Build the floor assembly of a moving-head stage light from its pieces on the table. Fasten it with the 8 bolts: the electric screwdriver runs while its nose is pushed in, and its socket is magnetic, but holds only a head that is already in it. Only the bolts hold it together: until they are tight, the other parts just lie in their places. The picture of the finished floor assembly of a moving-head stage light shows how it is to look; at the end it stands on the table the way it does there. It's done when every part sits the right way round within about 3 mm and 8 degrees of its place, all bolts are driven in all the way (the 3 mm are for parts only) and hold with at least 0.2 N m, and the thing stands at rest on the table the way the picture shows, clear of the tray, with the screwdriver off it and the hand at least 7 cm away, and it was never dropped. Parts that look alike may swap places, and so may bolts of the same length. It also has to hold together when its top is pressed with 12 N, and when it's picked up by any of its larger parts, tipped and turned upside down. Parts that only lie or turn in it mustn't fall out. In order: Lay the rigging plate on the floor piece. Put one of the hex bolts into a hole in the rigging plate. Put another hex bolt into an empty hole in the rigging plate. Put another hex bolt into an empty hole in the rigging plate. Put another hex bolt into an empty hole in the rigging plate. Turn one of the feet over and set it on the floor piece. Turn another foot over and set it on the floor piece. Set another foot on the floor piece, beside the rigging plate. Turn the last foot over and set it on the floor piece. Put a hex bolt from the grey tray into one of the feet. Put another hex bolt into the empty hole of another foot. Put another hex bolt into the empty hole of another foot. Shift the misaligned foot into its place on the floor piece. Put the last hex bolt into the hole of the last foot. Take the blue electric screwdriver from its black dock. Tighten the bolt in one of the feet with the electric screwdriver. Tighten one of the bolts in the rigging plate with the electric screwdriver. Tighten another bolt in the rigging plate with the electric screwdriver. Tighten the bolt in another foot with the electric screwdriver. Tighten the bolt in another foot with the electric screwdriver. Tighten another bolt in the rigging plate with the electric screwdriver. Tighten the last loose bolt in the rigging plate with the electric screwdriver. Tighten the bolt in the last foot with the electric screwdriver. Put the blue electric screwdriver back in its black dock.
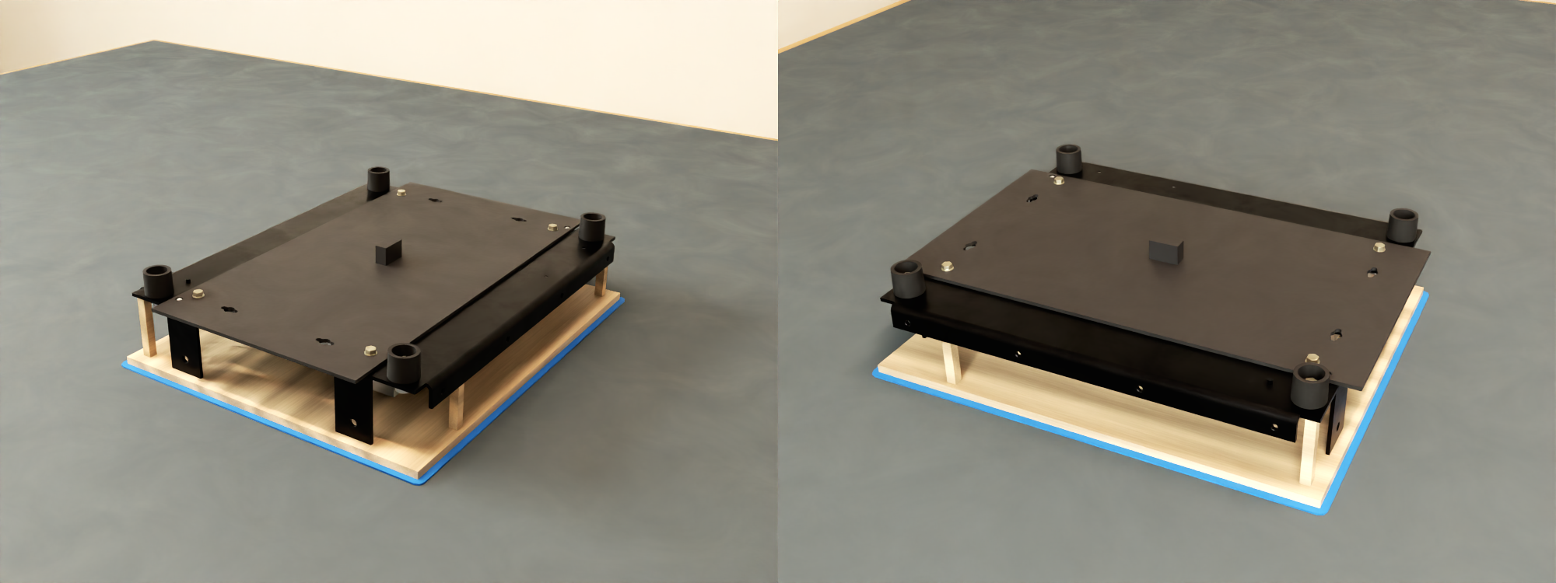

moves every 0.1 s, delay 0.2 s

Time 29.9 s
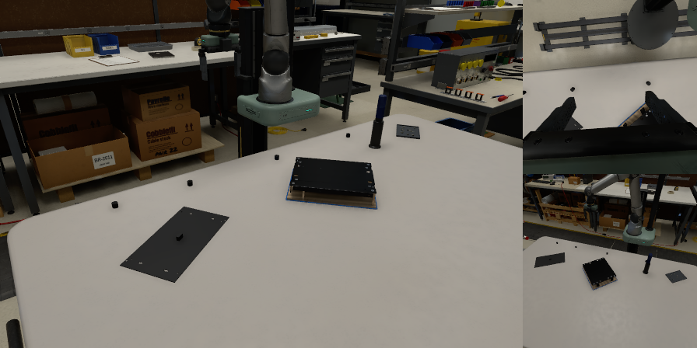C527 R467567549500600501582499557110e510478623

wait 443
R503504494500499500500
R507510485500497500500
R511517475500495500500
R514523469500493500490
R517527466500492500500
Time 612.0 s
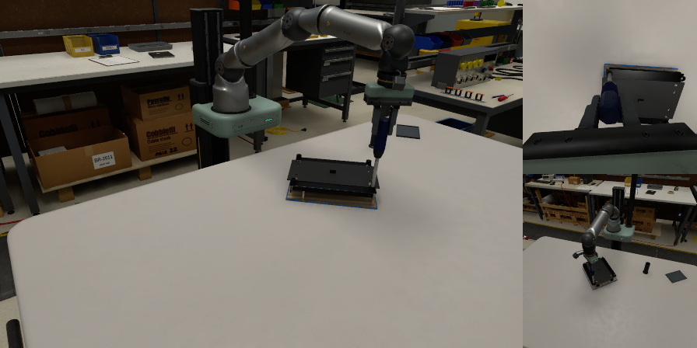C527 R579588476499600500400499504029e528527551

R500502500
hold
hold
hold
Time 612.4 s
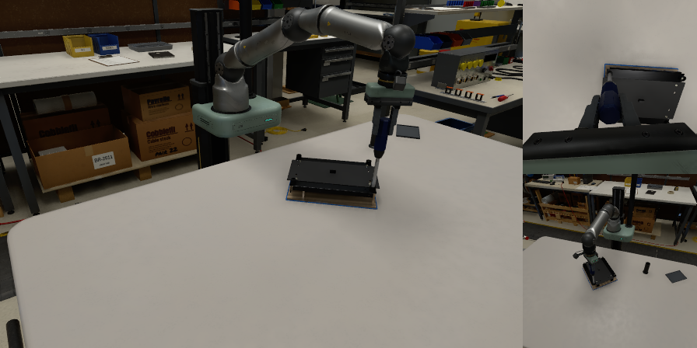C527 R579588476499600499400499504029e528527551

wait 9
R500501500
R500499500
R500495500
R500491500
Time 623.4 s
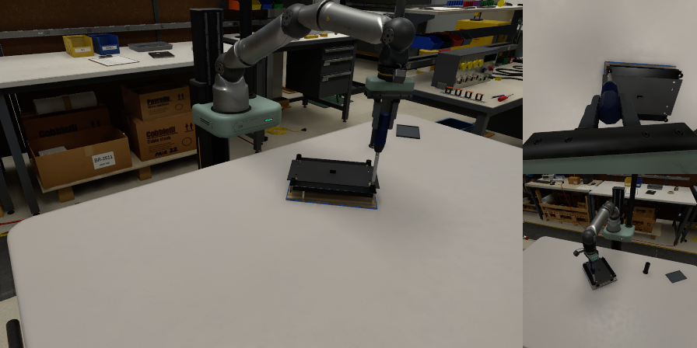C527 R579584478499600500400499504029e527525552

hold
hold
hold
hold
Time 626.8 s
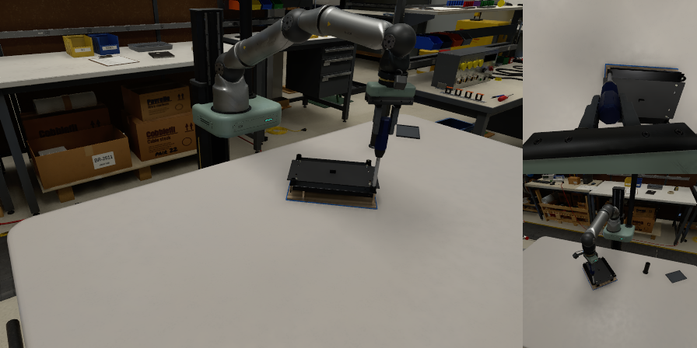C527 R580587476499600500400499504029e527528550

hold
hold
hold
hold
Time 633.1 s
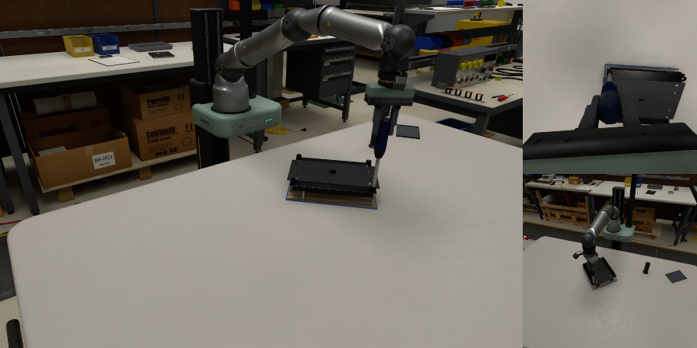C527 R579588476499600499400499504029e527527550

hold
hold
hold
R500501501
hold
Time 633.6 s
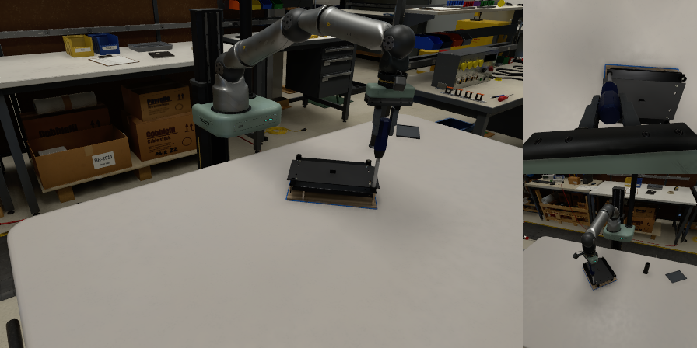C527 R579588476499600499400499504029e528527550

hold
hold
hold
hold
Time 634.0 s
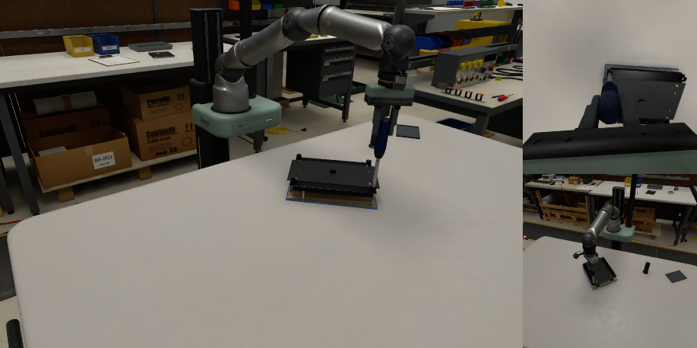C527 R579588476499600499400499504029e528527551

hold
hold
R500500500
R500499500
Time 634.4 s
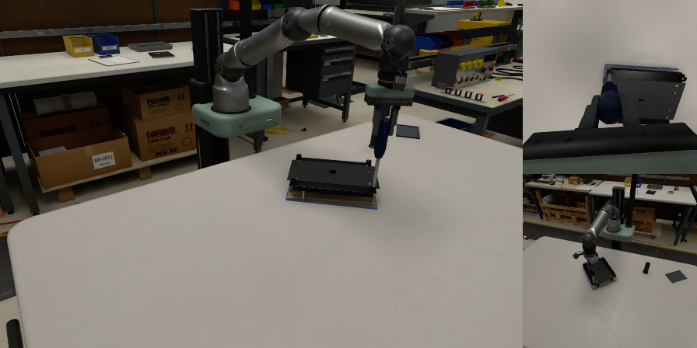C527 R579588476499600499400499504029e528527551

hold
hold
hold
hold
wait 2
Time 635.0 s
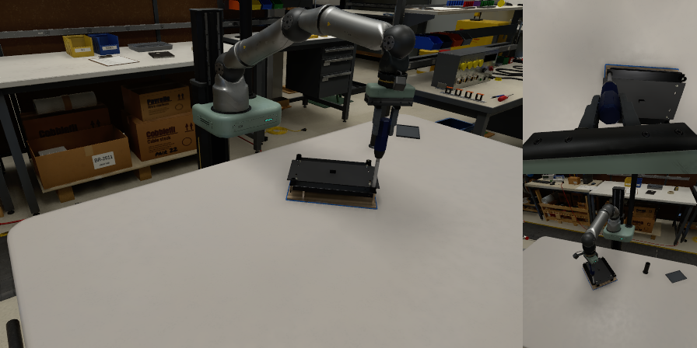C527 R579588476499600499400499504029e528527551

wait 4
R500500501
hold
R499500500
hold
R500500500
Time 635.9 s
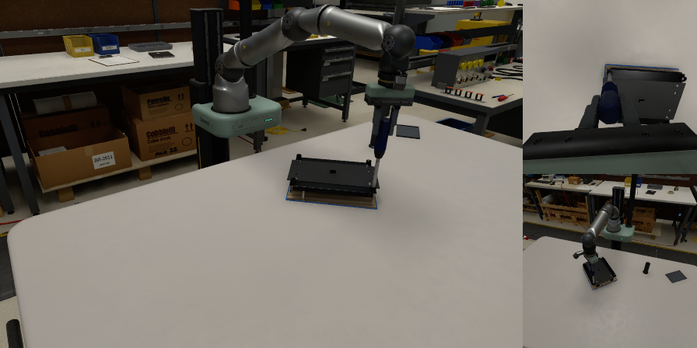C527 R579588476499600499400499504029e528527551

hold
R500501501
hold
hold
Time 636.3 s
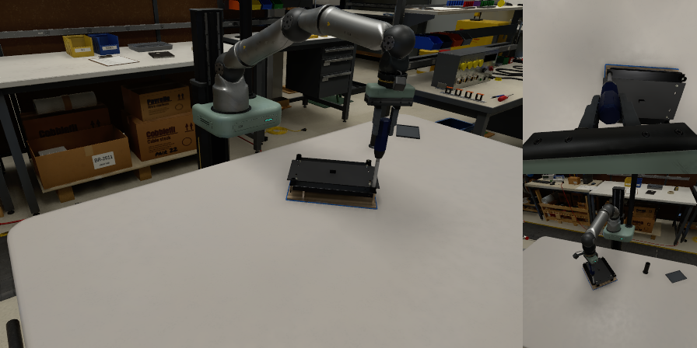C527 R579588476499600499400499504029e527527551

hold
hold
hold
hold
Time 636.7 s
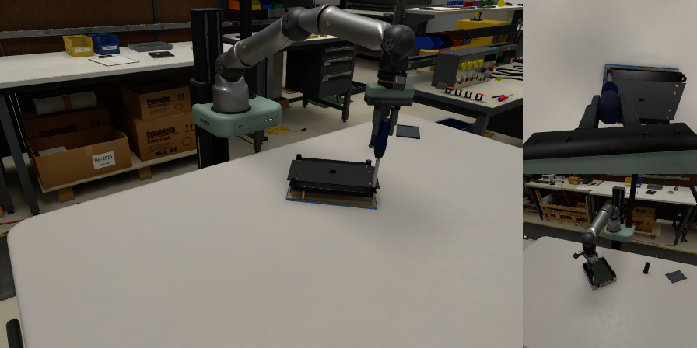C527 R579588476499600499400499504029e527527551

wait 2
R500503500
R500504500
R500505500
R500505500
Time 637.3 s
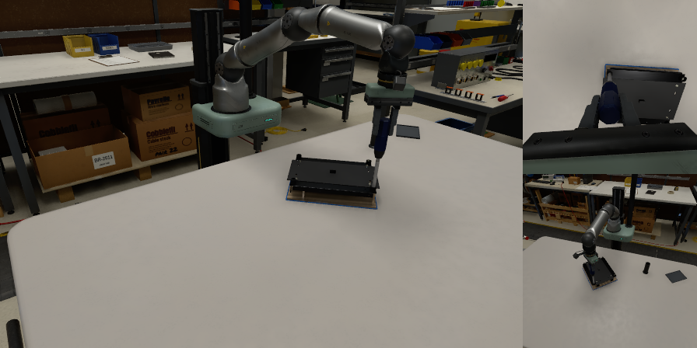C527 R579588476499600499400499504029e527527551

R500505500
hold
R500505500
hold
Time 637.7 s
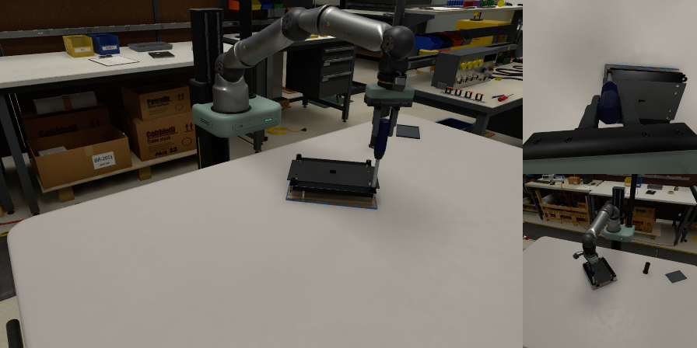C527 R579588476499600499400499504029e528527551

hold
R500505500
hold
hold
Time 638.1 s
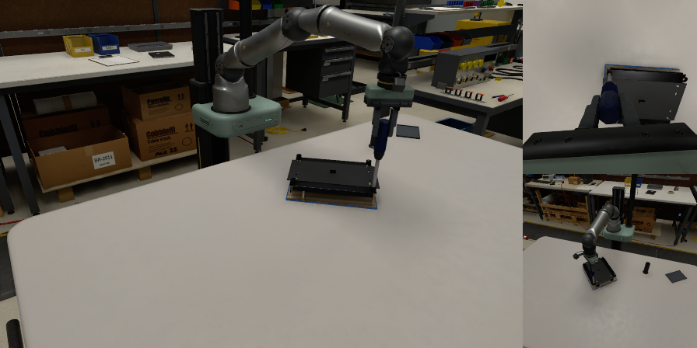C527 R579589476499600499400499504029e527527551

hold
R500505500
hold
hold
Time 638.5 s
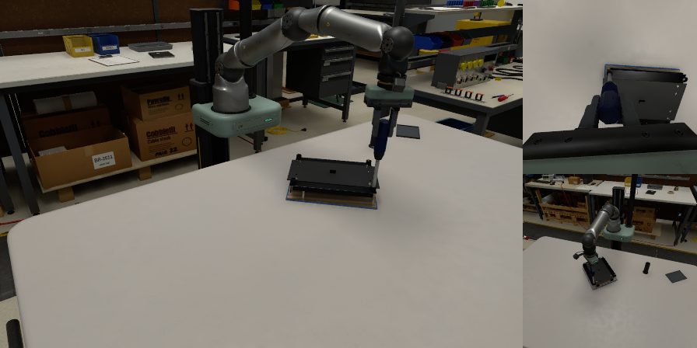C527 R579589476499600499400499504029e527527551

R500505500
hold
hold
hold
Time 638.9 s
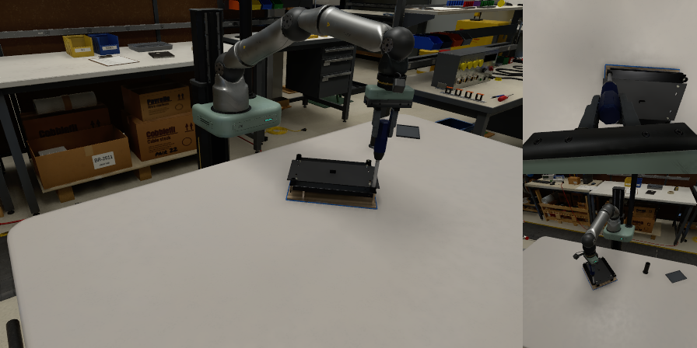C527 R579589476499600499400499504029e528527551

hold
hold
hold
hold
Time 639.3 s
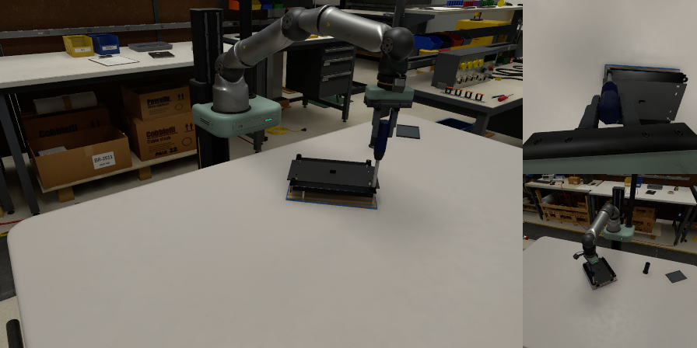C527 R579589476499600499400499504029e528527551

R500505500
hold
R500506500
hold
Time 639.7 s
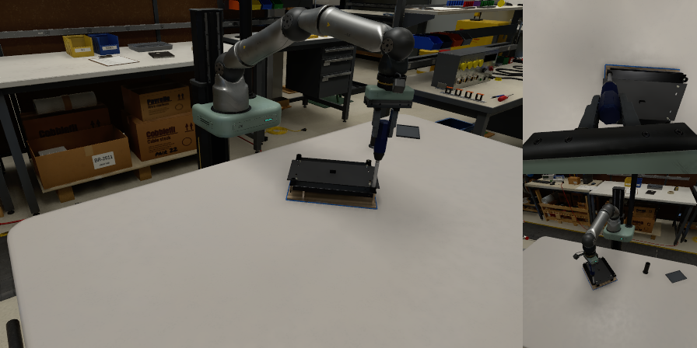C527 R579589476499600499400499504029e528527551

hold
hold
R500506500
hold
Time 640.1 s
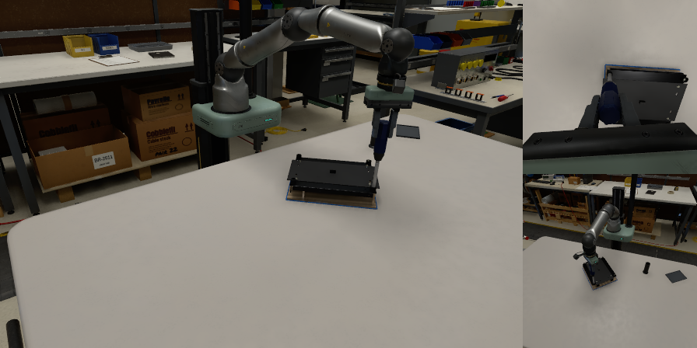C527 R579589476499600499400499504029e528527551

hold
hold
R500506500
hold
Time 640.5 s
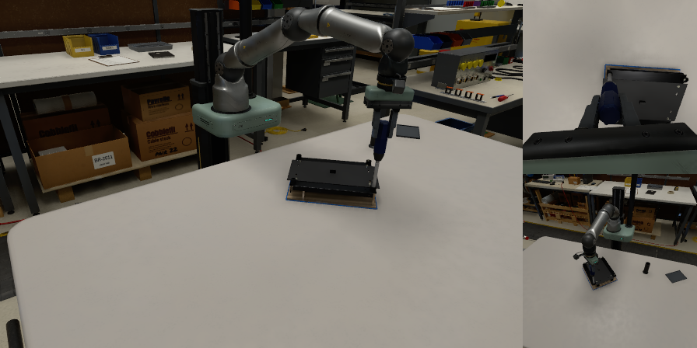C527 R579590476499600499400499504029e528527551

hold
hold
hold
hold
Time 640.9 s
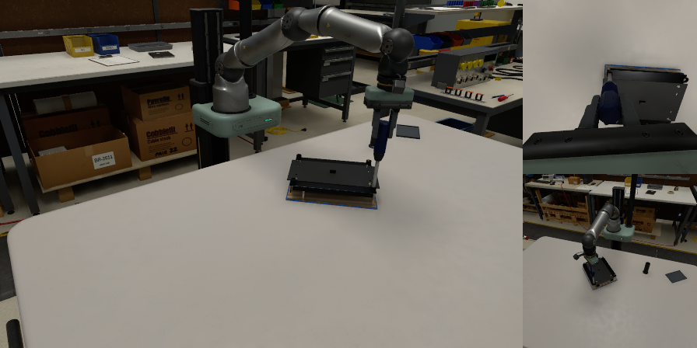C527 R579590476499600499400499504029e528527551

R500506500
hold
hold
hold
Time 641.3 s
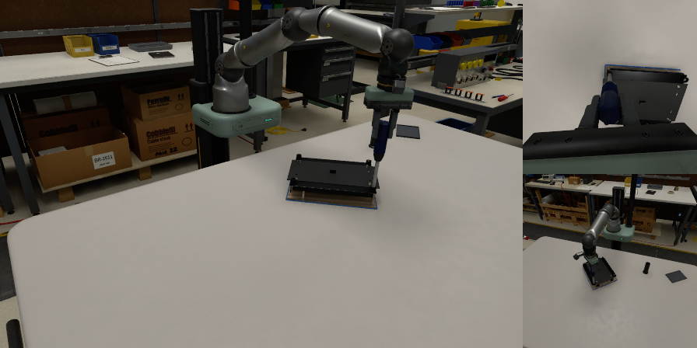C527 R579590476499600499400499504029e528527551

hold
R500506500
hold
hold
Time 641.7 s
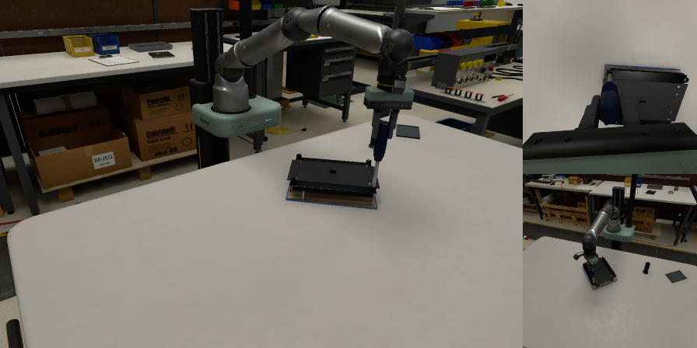C527 R579590476499600499400499504029e528527551

hold
hold
hold
hold
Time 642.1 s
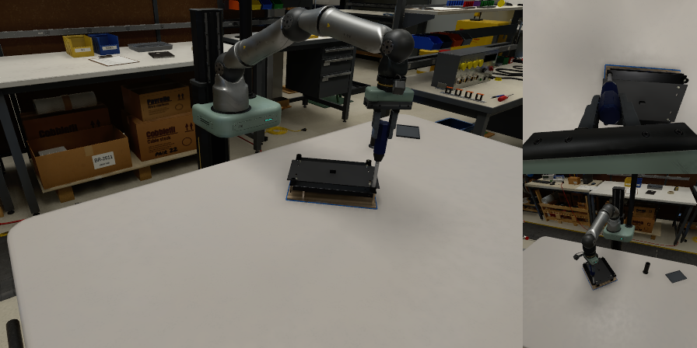C527 R579590476499600499400499504029e528527551

hold
R500505500
hold
hold
hold
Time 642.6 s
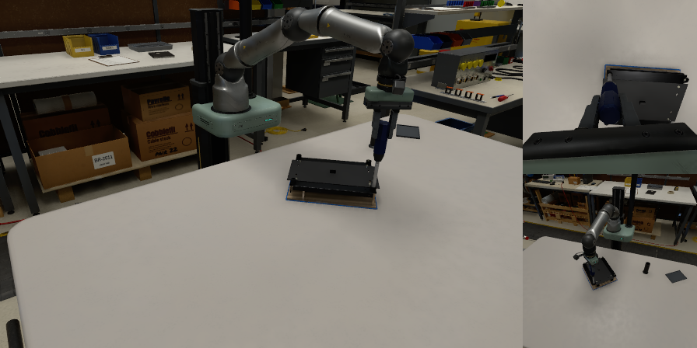C527 R579590476499600499400499504029e528527551

hold
hold
hold
hold
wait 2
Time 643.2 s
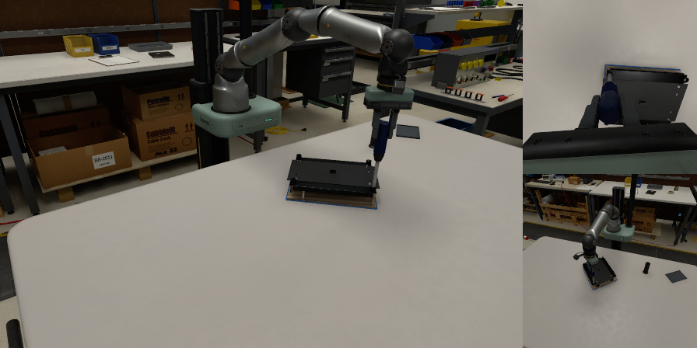C527 R579590476499600499400499504029e528527551

hold
hold
hold
hold
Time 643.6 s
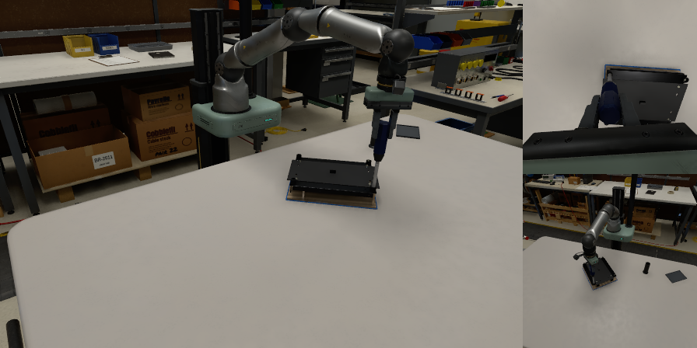C527 R579590476499600499400499504029e528527551

hold
hold
hold
hold
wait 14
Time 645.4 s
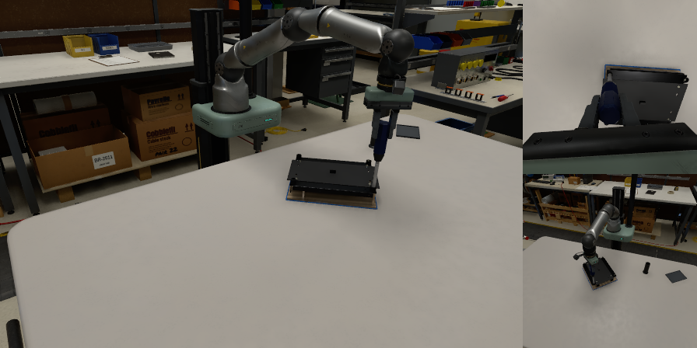C527 R579590476499600499400499504029e528527551

hold
hold
hold
hold
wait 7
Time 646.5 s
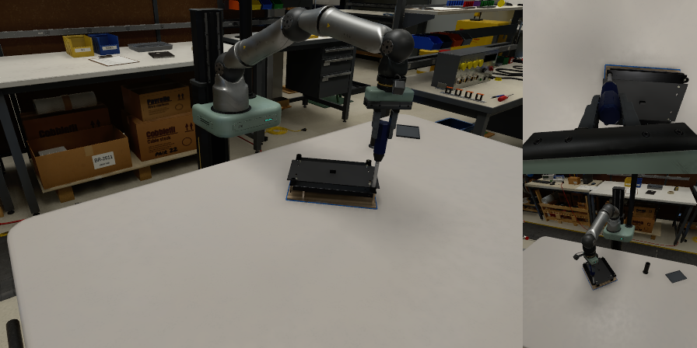C527 R579590476499600499400499504029e528527551

R500504500
R500498500
R499491502
R498487508
R498482515
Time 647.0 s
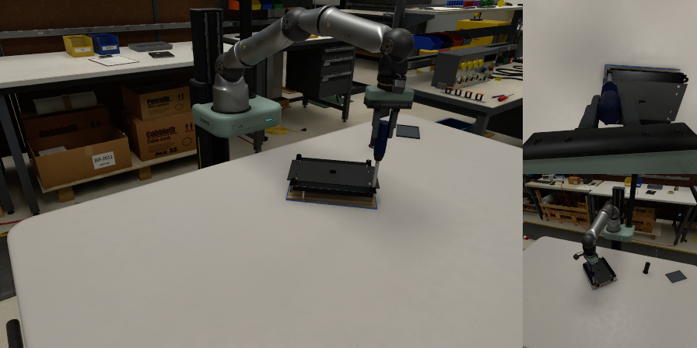C527 R579589476499600499400499504029e527526551

R497490521
R498500518
R499501512
hold
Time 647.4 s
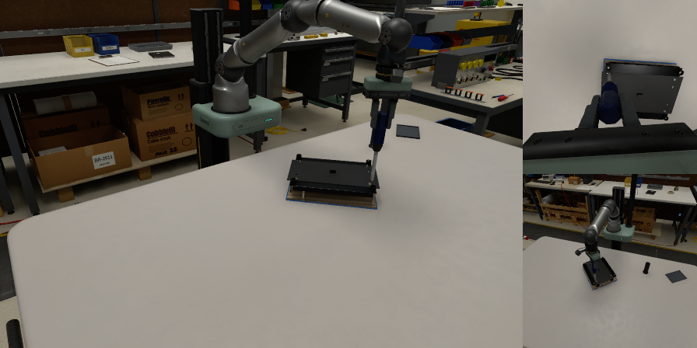C527 R579585482499600499400499504029e526520556

hold
hold
hold
hold
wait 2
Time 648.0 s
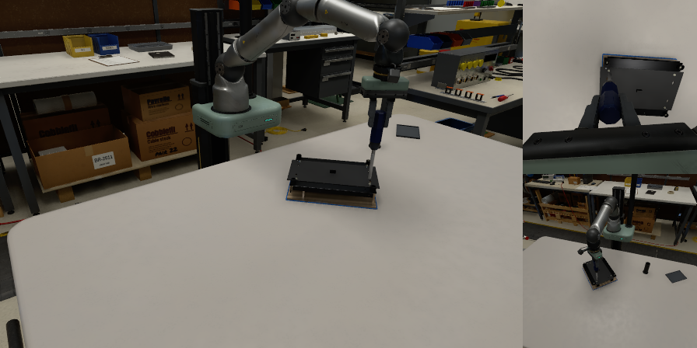C527 R578585485499600500400499504029e526517558

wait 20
R500500499
R501503497
R501505496
R501505496
R500504497
hold
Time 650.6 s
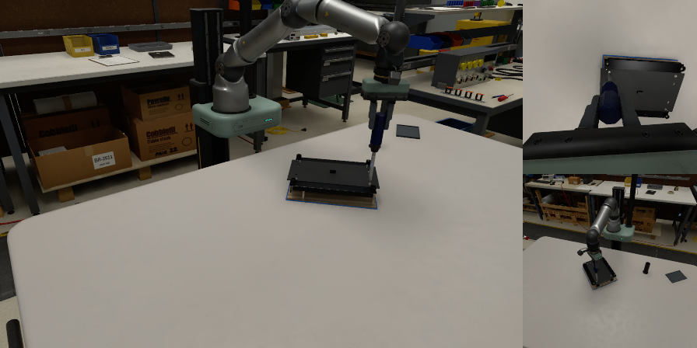C527 R579587483499600500400499504029e527519557

hold
R500499500
hold
hold
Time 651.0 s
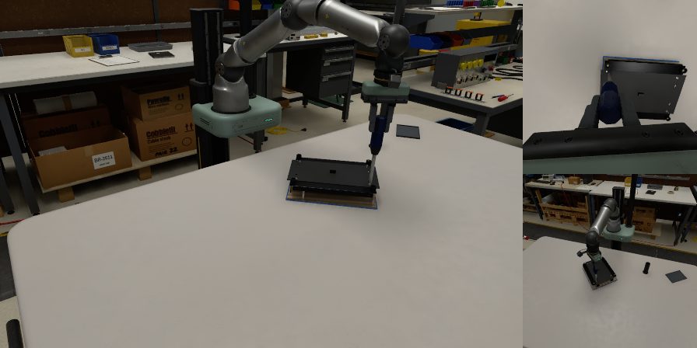C527 R579588483499600500400499504029e527519556

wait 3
R500500500
R500501500
hold
R500501500
R500502500
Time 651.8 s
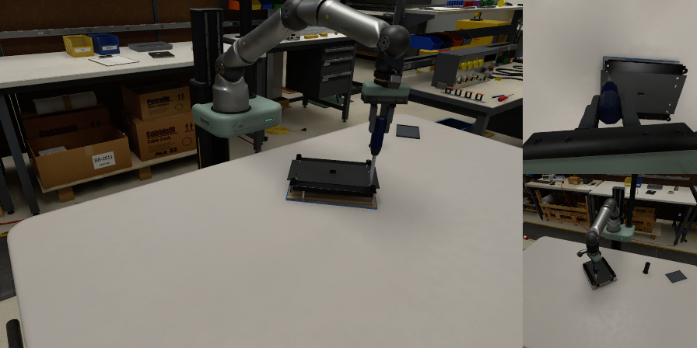C527 R579588483499600500400499504029e527519556

R500504500
R500505500
hold
hold
